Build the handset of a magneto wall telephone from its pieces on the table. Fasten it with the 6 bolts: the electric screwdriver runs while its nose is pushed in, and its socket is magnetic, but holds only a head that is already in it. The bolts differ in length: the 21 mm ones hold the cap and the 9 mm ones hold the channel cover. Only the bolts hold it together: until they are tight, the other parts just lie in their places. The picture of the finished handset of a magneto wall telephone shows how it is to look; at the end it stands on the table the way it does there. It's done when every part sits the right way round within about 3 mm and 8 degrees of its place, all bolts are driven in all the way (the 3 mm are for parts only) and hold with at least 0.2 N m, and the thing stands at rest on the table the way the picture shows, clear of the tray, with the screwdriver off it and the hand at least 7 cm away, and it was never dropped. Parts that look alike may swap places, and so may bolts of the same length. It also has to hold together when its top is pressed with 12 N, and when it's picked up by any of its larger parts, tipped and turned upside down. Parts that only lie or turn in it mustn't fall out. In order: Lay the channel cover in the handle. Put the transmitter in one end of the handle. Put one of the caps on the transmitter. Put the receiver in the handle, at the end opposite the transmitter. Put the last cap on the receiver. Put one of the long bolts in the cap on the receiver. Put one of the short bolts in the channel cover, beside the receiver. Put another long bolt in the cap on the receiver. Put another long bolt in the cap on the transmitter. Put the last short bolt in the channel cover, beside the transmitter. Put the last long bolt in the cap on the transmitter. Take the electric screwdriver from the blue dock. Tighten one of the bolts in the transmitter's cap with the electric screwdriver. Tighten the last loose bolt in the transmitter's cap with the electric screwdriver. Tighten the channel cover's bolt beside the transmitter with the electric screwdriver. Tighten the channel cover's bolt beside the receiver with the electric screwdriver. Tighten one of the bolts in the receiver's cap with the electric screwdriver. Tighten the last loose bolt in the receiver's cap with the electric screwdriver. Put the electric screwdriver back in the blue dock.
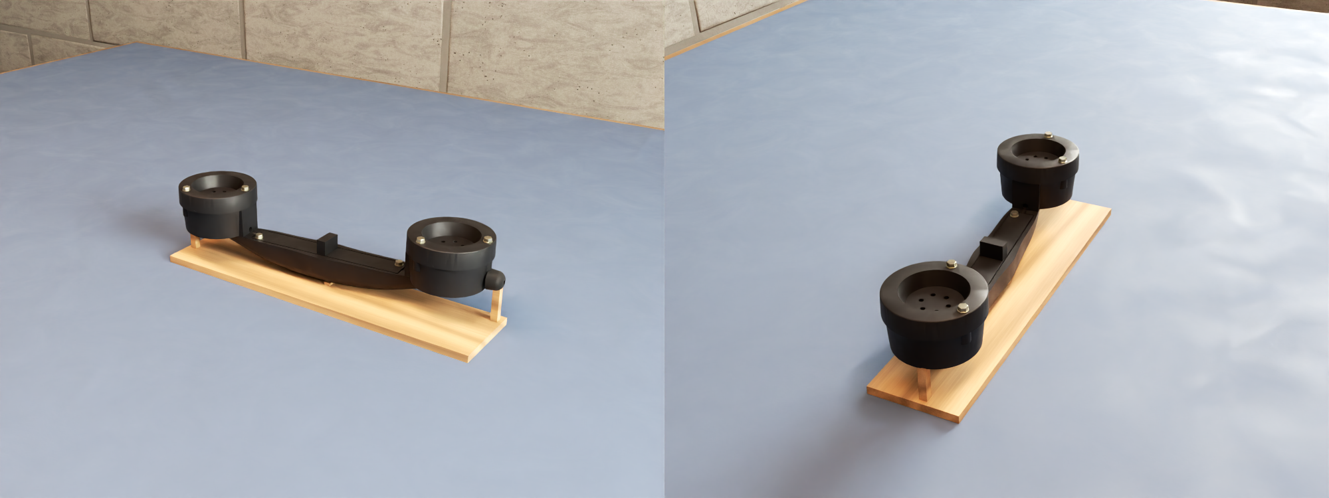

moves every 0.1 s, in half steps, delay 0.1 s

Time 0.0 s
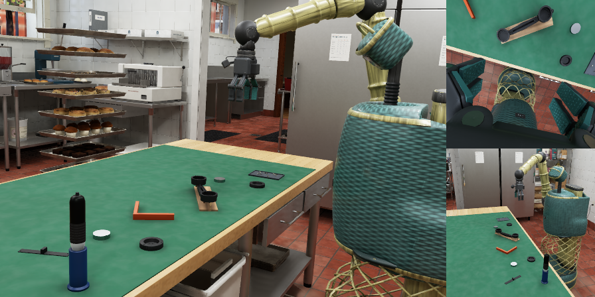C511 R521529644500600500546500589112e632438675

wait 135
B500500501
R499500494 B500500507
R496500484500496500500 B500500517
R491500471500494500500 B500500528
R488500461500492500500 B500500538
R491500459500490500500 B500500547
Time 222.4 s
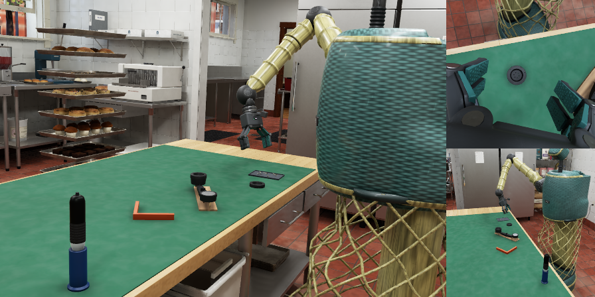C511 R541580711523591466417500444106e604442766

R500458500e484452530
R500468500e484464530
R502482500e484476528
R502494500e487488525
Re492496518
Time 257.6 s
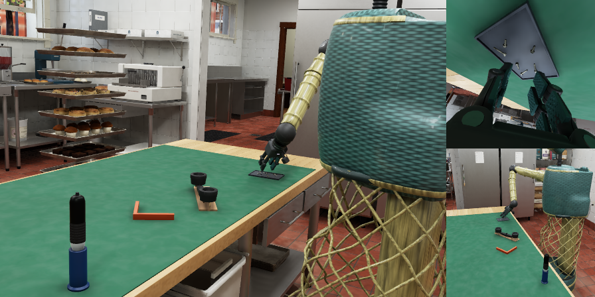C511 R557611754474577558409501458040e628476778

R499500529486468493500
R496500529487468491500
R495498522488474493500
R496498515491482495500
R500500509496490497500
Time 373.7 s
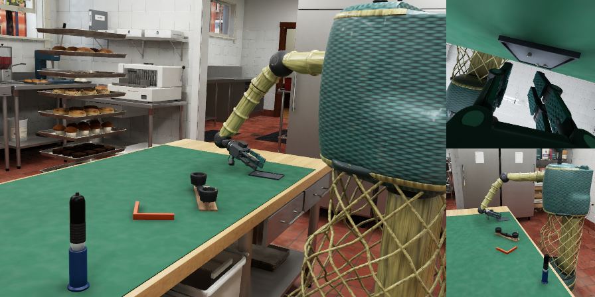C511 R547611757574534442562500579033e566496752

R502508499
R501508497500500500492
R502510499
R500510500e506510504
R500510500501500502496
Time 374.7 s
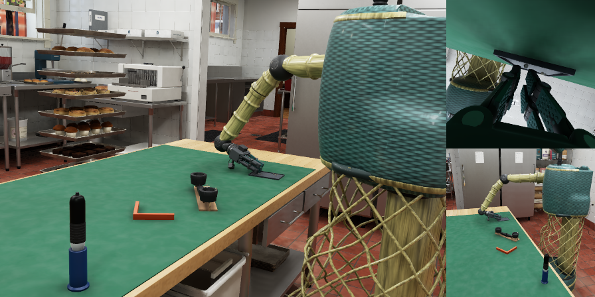C511 R547616757574534442562500579013e566500752

R500506500
R500504500
R499500498
R500500500
hold
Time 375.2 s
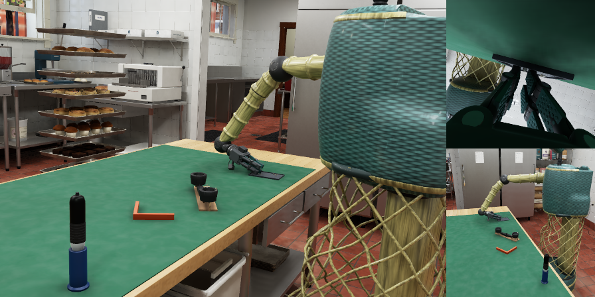C511 R547617757574534442562500579013e566501752

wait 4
R500498500
R500498500500500500487
R500498500
hold
hold
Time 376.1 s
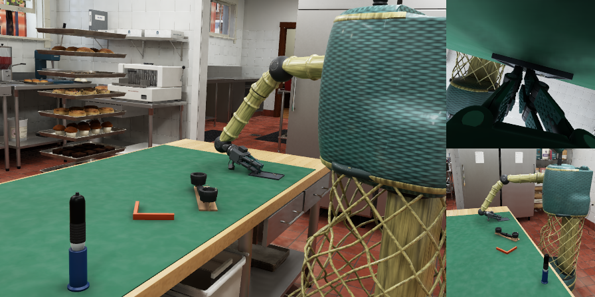C511 R547617757574534442562501579006e566501752

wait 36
R499498498
R499492498
R499484498
R491472491504496505500
R481466478506492508500
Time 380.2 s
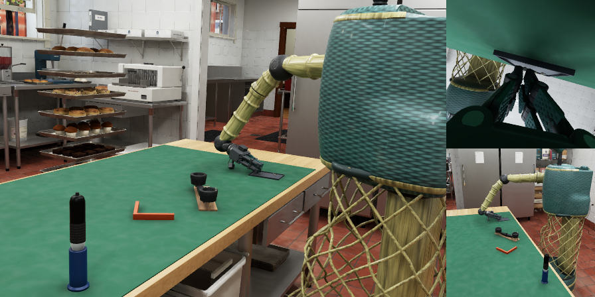C511 R547614757574535442562500579006e566496752

R467466463511486515500
R454470451514482520500
R447470445516480524500
R446472442515480526500
R444474443514478529500e481422465
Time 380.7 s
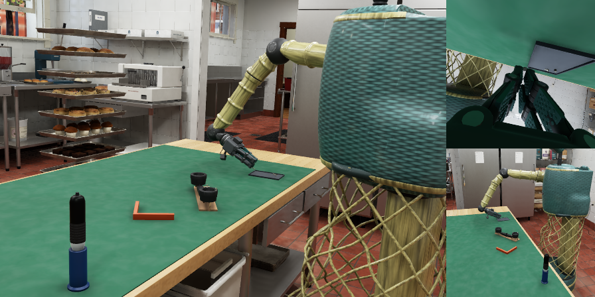C511 R536606745574553459549500587006e559475743

R441474442511478528500
R441476442511480528500
R439478443511480528500
R442482444509478529500
R442484444508478530500e489448463
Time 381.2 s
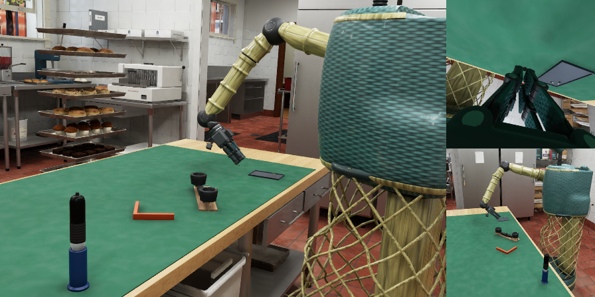C511 R520600729563575481529500596006e553457731

R441484442506480531500
R439484438506480531500
R440486435504478531500
R439486434503478530500e491460462
R441486437501478530500
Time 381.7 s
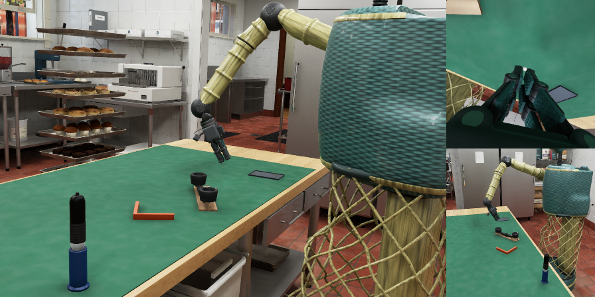C511 R503596712542591496509500600006e549445720

R442488439499480531500
R442490439499480531500
R444492438499478529500
R443494441497480530500e495482476
R446494444496482529500
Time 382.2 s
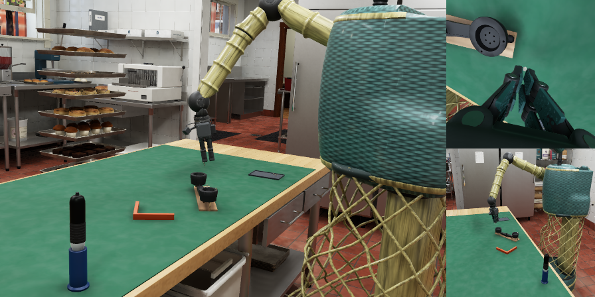C511 R487593695515599502488500599006e547438710

R458496458495484522500
R474500473496490515500
R487502486497496508500
hold
hold
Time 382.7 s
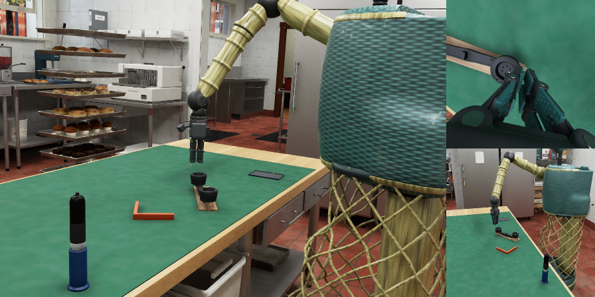C511 R479593686500600500478500598006e546437707

hold
hold
hold
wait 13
R506502499
R513504500
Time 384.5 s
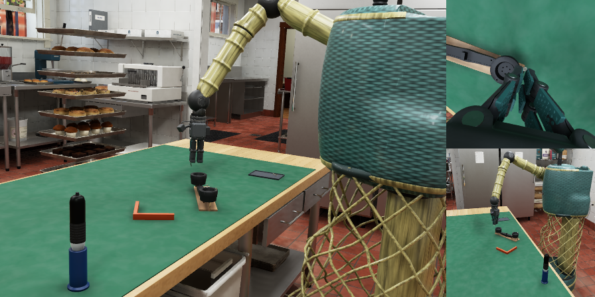C511 R479593687500600500478500598006e546437707

R521508501
R525512501
R527514500502498499500
R521514501
R511510499
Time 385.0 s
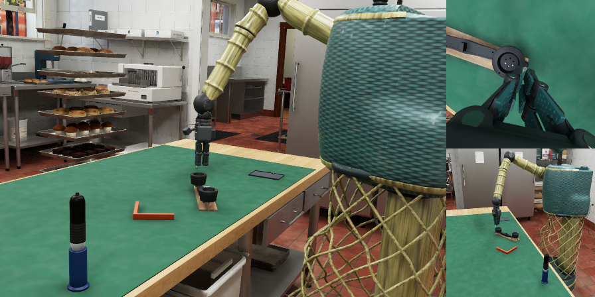C511 R485596687500600500477500597006e546436706

R506506499
hold
hold
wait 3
R500502500
R499504498
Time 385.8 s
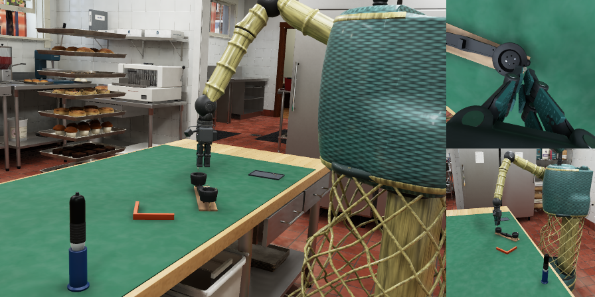C511 R486597687500600500477500597006e545436706

R497506499
R497506499
R500504500498500501500
R502504499
R500504500
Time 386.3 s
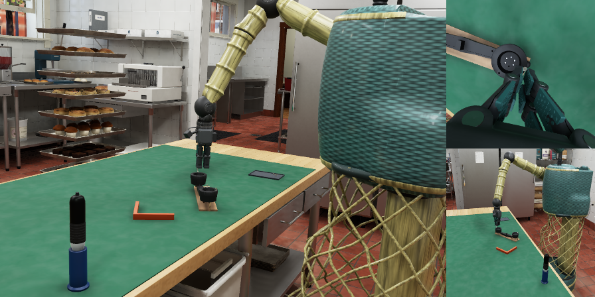C511 R486599687500600500477500597006e545438706

R500504500
R500500500
hold
hold
hold
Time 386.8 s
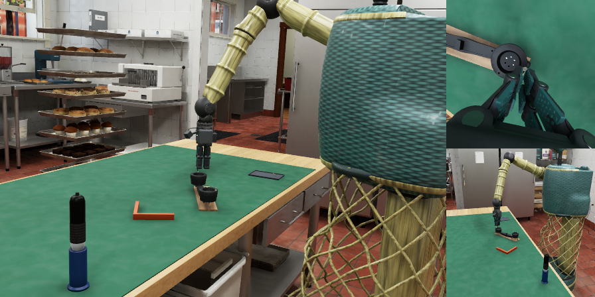C511 R486599687500600500477500597006e545438706

hold
hold
hold
hold
R499500498
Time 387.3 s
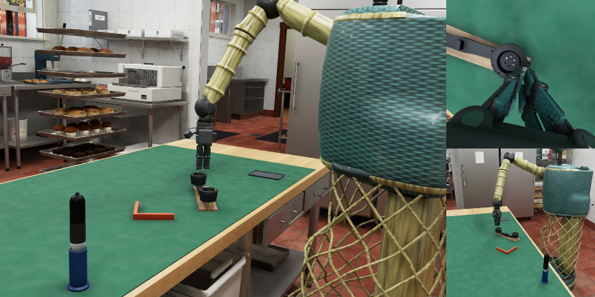C511 R486599687500600500477500597006e545438706

R497500499
R497500499
R497500499
R498502501499500503500
R500502500499500507500
R502504499499500512500
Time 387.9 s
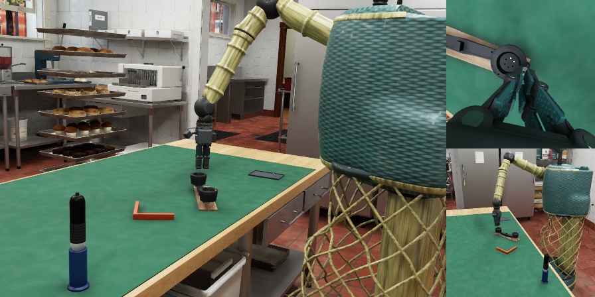C511 R485599687498600499477500597006e545438706

R504504500498500514500
R504506500496500515500
R504506500496500515500
R502504499496500511500
R502502499499500507500
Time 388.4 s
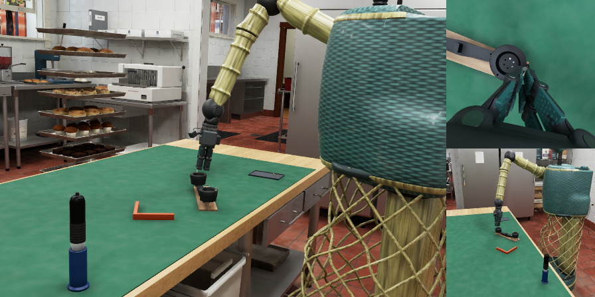C511 R487600687485599497477500597006e545435702

R499502498
R499502498
hold
hold
hold
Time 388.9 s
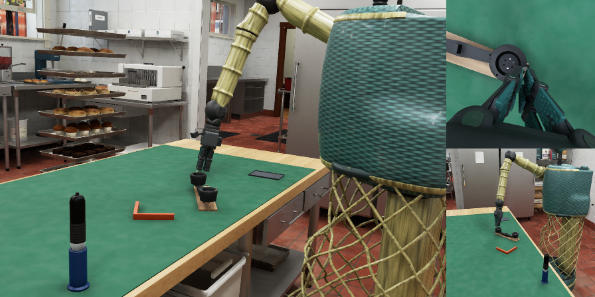C511 R487601687483599497478500597006e544434700

hold
hold
R499502498498500501514
R500502500498500501508
hold
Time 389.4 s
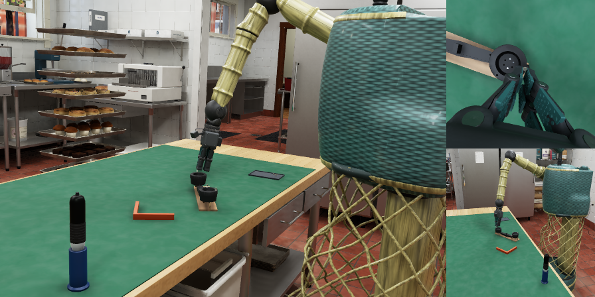C511 R486601687483598496478500597013e544435701

hold
R502498499
R502496499
R500492500500500500505
R500484500
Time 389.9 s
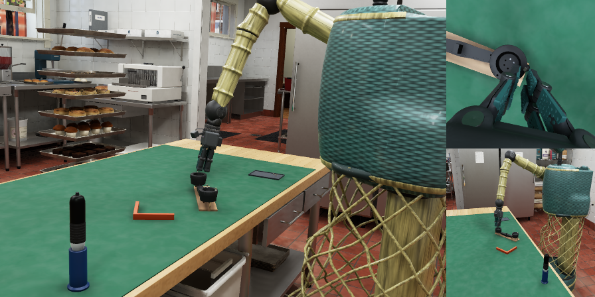C511 R487601687483598496478500597014e545434702

R500474500500500500519
R499466498
R499464498500500500505
R500472500
R500482500
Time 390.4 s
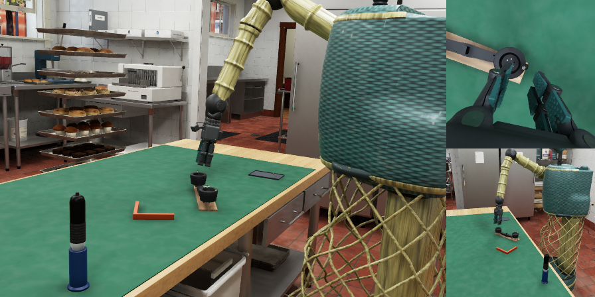C511 R487593687483598496478500597040e549428703

R500492500
hold
hold
hold
hold
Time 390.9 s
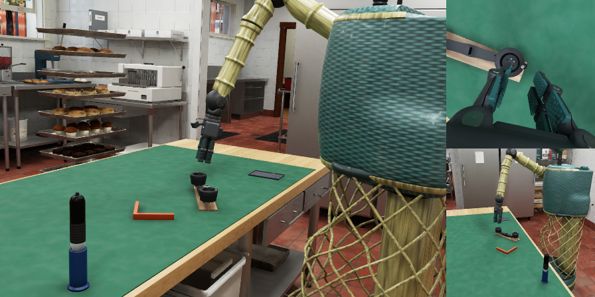C511 R487591687483598496478500597040e550427704

hold
hold
hold
hold
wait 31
Re503504512
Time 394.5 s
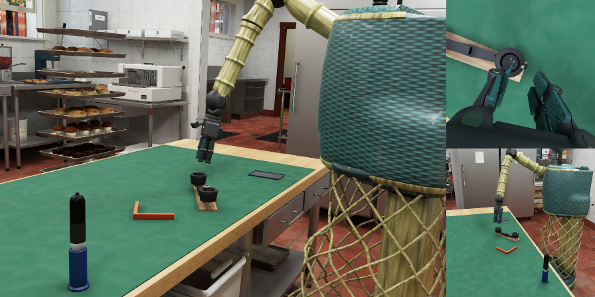C511 R487591687483598496478500597040e550427704

Re509510529
Re515514541
R500500500e516518548
Re519522553
Re521528559
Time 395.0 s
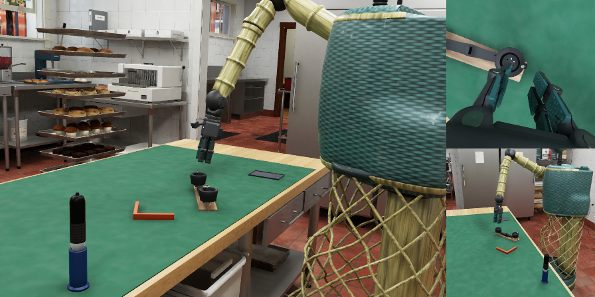C511 R487591687483598496478500597040e554431715

Re524534564
Re527538567
Re529546570
Re532552571
Re533558569
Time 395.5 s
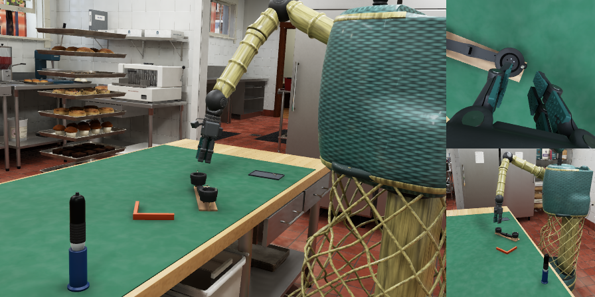C511 R486591687483598496478500597040e561443733

Re535564568
Re534570566
Re534574561
Re534578557
Re534582552
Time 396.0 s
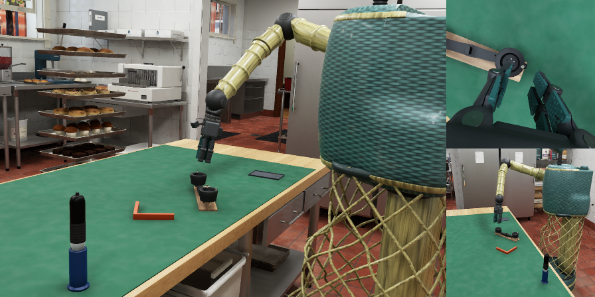C511 R487591687483598496478500597040e571462750

Re531572541
hold
hold
hold
hold
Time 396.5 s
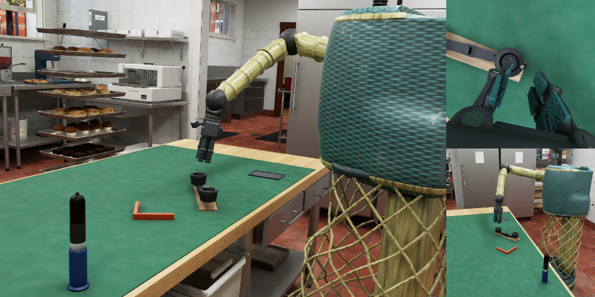C511 R486591687483598496478500597040e574471756

hold
hold
hold
R505500502501502497500e504504503
R514500511501506493500
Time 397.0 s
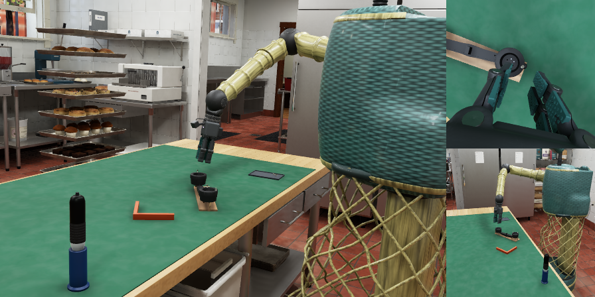C511 R487591687483598496478500598040e575471756

R526502523503514488500
R539502535503520483500e512492507
R548502539503524479500
R550502540501526475500e517496512
R551504542501526475500
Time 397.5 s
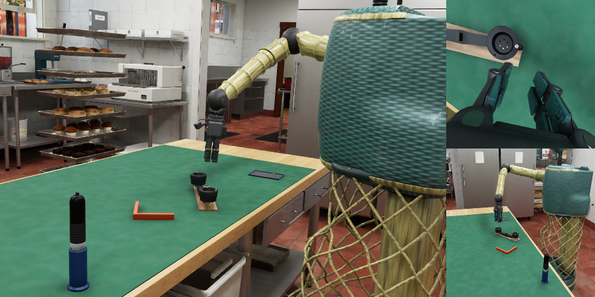C511 R496592695497600500495500600040e579470758

R553506546500526473500e522502514
R552504544499526474500
R551504542497526475500
R551504542495526476500e527512520
R553508541494526474500
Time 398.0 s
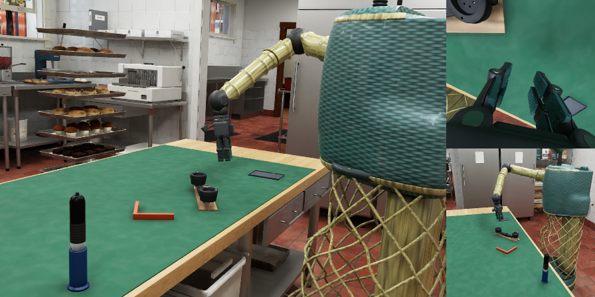C511 R511593707520598496519500598040e586471763

R551512542494526474500e529520519
R552514539493526477500
R552512539491526477500
R552514539489524477500e537528522
R553516541489524477500
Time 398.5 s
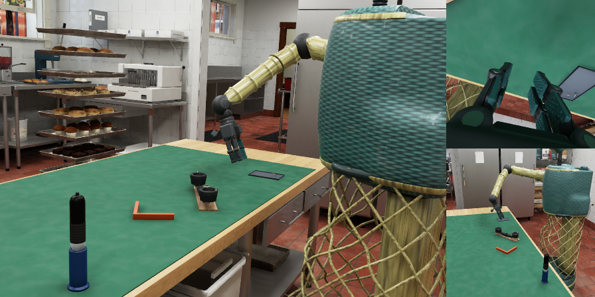C511 R525596718539590481543500590040e595477769

R551514542488526479500e542530522
R550512540488526479500
R551512538485526478500e545532520
R550512536484526481500
R549514538484526481500
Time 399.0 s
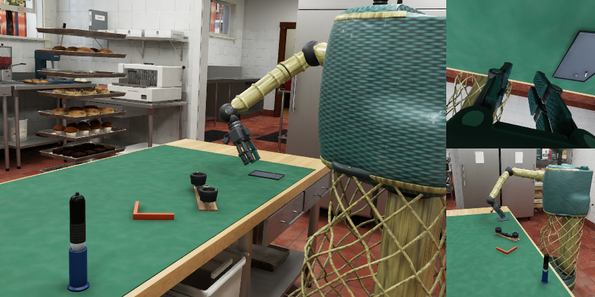C511 R540600730548577459564500577040e608485774

R549514538482526482500e547534515
R549516538483526484500
R548516539481526484500e551540513
R546514540480524485500
R549520538480524485500
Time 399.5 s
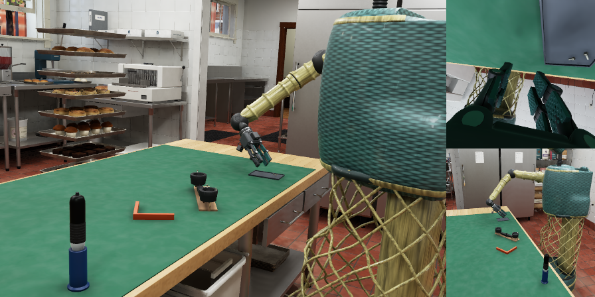C511 R553604741546561435581501558040e621495778

R547520537480526485500
R546522536479526488500e545544505
R545518538480524490500
R538514533483520493500
R527510520488514494500
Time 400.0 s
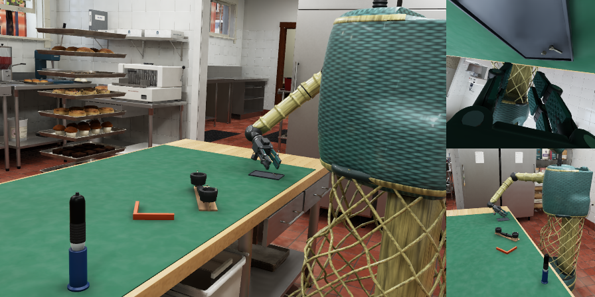C511 R566609752534542416593500538040e633504780

R513504509494508496500
R505500502497502499500
hold
hold
hold
